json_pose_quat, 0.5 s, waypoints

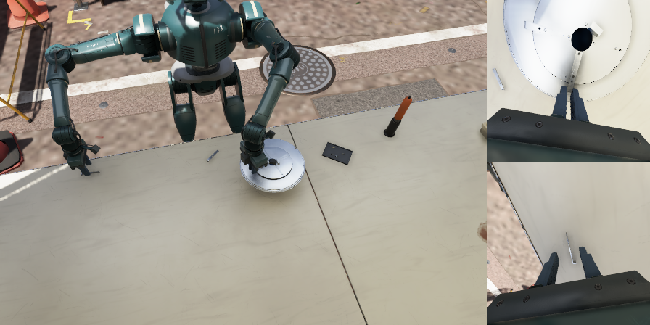R 386 -544 799, 0 0 -100, 100 -6 0, 40. L 590 93 884, 0 0 -100, 95 32 0, 9. Base. Camera 1240 -89 1914, -55 12 -83, 22 98 0
{"right": {"position": [0.386, -0.544, 0.799], "rotation": [0.001, 0.726, 0.687, 0.000], "gripper": 0.040}, "left": {"position": [0.590, 0.093, 0.884], "rotation": [0.001, 0.585, 0.811, 0.001], "gripper": 0.009}, "base": [0.000, 0.000, 0.000]}

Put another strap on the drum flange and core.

{"right": {"position": [0.387, -0.544, 0.799]}, "left": {"position": [0.591, 0.093, 0.879], "gripper": 0.007}}
